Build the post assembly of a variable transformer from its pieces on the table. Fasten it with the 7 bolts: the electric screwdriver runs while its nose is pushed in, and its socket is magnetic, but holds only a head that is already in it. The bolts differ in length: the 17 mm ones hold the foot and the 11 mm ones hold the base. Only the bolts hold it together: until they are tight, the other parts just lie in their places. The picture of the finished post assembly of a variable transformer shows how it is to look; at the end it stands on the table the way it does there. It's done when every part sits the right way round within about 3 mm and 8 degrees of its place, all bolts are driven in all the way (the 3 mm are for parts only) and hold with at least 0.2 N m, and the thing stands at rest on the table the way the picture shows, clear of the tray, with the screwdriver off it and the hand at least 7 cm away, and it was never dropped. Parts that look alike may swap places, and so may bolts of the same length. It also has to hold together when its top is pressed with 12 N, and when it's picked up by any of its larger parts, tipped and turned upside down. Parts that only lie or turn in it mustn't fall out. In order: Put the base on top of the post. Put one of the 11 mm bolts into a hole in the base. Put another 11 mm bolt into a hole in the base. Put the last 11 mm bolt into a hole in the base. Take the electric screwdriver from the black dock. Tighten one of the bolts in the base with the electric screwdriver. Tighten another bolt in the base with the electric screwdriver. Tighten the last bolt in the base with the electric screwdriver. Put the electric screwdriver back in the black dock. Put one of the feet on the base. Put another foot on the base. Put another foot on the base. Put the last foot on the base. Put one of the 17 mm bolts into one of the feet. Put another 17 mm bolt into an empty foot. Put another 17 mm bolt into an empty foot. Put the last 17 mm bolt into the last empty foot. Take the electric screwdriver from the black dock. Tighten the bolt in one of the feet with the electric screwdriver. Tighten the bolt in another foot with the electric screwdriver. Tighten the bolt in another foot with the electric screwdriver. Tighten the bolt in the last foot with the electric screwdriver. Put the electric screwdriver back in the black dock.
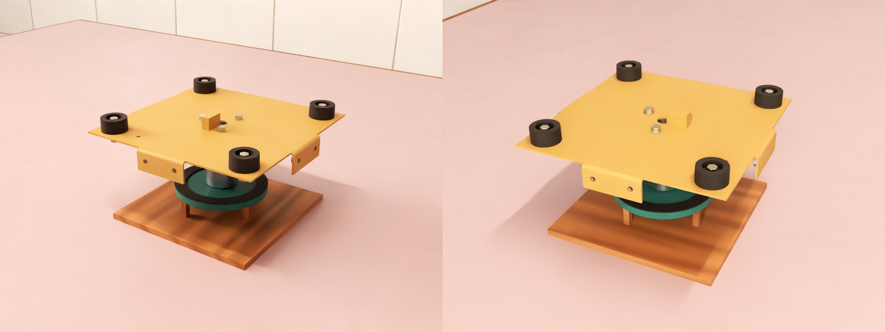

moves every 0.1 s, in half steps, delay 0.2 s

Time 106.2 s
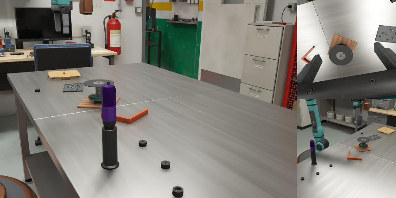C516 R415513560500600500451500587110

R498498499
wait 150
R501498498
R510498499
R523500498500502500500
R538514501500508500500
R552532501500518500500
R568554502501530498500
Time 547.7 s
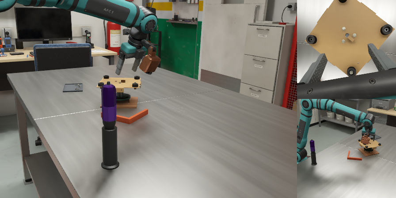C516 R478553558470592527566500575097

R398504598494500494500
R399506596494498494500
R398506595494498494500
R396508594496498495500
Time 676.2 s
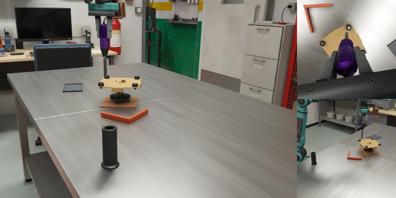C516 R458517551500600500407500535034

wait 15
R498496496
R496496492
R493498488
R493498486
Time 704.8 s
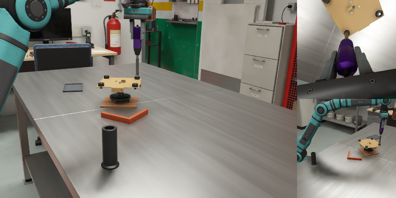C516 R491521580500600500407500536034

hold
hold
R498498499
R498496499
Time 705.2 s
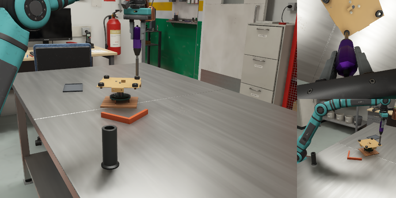C516 R491521580500600500407500536034

R499496502
hold
R499496502
hold
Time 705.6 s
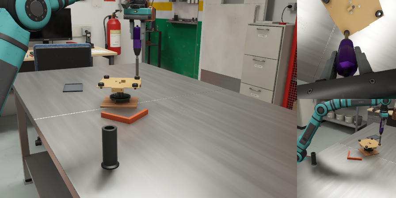C516 R491521581500600500407500536034

hold
hold
hold
R499494497
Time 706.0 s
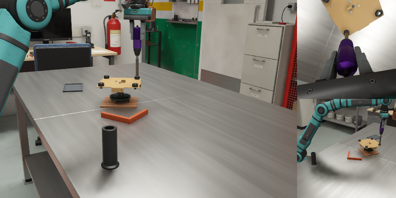C516 R491521581500600500407500536034

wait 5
R499498497
R498502496
R498508496
R498510496
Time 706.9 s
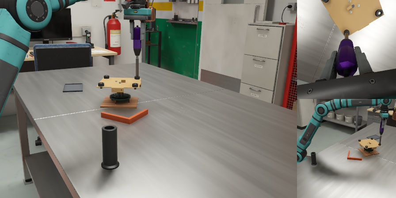C516 R491521581500600500407500536034

R499514497
R499510497
R501506498
hold
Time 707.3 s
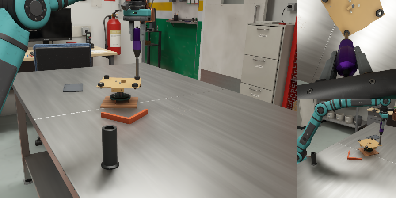C516 R491522581500600500407500536034

R499506497
hold
R499506497
R499506497
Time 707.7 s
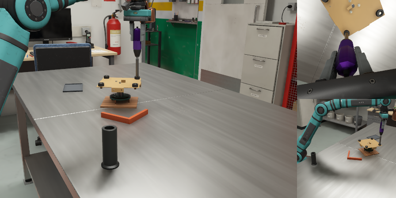C516 R491523581500600500407500536034

hold
hold
R499506497
R499506497
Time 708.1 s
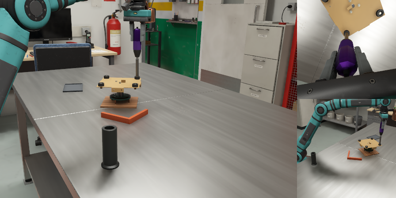C516 R491523581500600500407500535034

hold
R499506497
hold
R499506497
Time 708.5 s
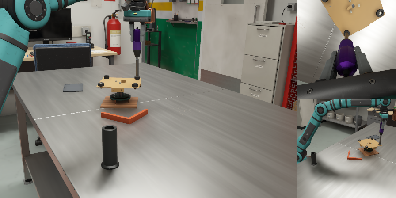C516 R491523581500600500407500535034

R499506497
hold
R499506497
hold
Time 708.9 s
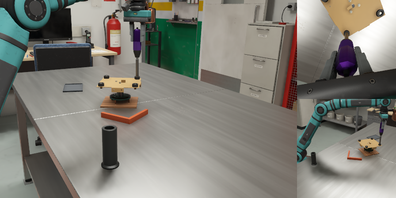C516 R491523581500600500407500535034

R499506497
hold
R499506497
hold
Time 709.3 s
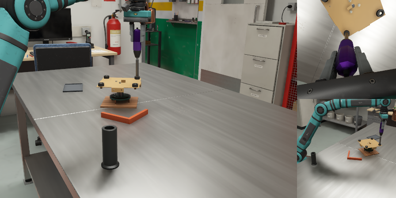C516 R491523581500600500406500535034

R499506497
hold
R499506497
hold
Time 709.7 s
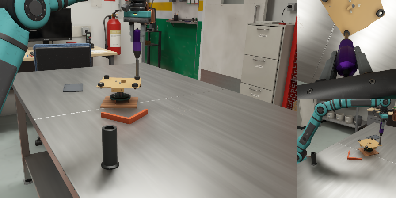C516 R491524581500600500406500535034

R499508497
hold
R499506497
hold
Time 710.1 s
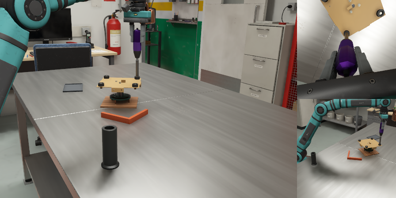C516 R491524581500600500406500535034

R499506497
hold
R499508497
hold
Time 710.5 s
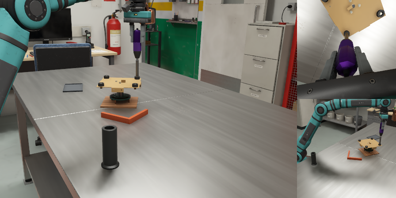C516 R491524581500600500406500535034

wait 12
R499502497
R499496497
R499490497
R499484497
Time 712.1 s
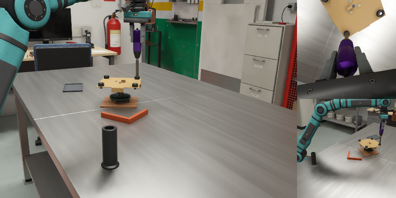C516 R491524581500600500406500535034

R499472497
R499458497
R497438483
R496430463
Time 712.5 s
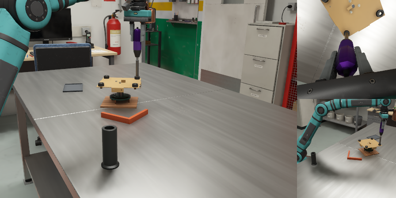C516 R491523581500600500407500535034

R492440432
R488462400
R484480376
R483490363
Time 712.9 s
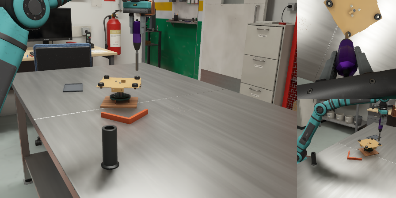C516 R490514576500600500407500535034

R486492356
R487496354
R486496349
R485496347
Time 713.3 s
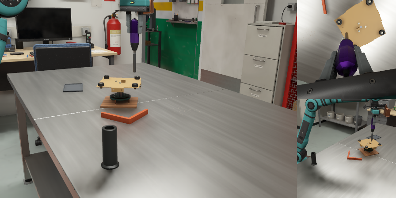C516 R488513556500600500407500535034

R483496346
R483496349
R484496352
R484496355
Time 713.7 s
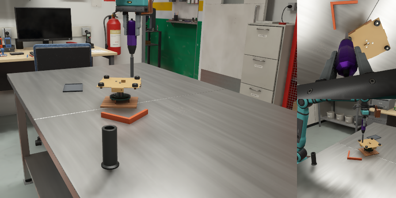C516 R486513533500600500407500535034

R486496356
R486496356
R486496356
R483494353
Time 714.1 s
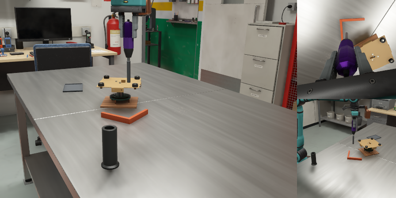C516 R484513511500600500407500535034

R483494353
R483494353
R483494353
R483496353
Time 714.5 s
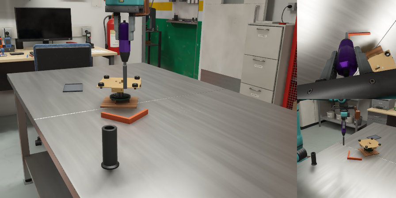C516 R482513490500600500407500536034

R483496353
R484496355
R486496356
R486494353
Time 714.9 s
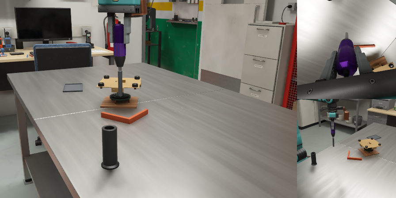C516 R480513467500600501407500535034

R486494356
R488496360
R488502374
R489510391
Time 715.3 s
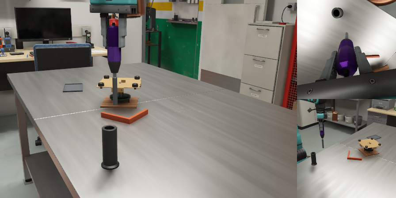C516 R478513446500600501407500535034

R490526421
R494544452
R498562477
R501572491
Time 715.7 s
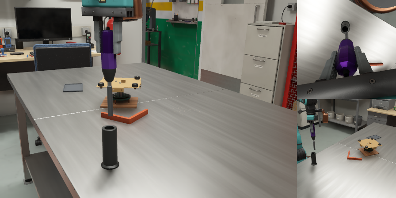C516 R476515430500600500407500536034

R499578497
R498584499
R498586499
R498584499
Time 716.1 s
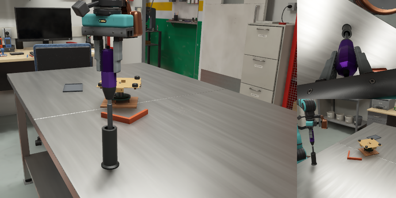C516 R477527428500600500407500536034

R498572499
R498556499
R498536499
hold
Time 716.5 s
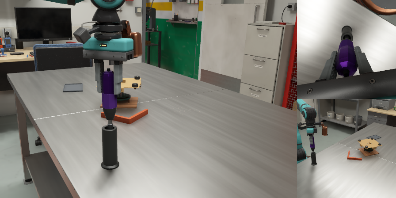C516 R477540428500600500407500536034

R497506501
hold
hold
hold
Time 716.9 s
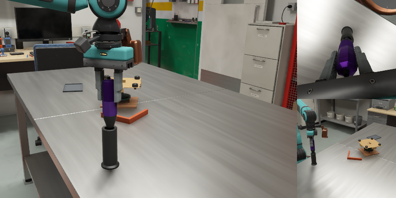C516 R477544428500600500407500536034

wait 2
R498498499
R497502498
R497508498
R497508498
R498506499
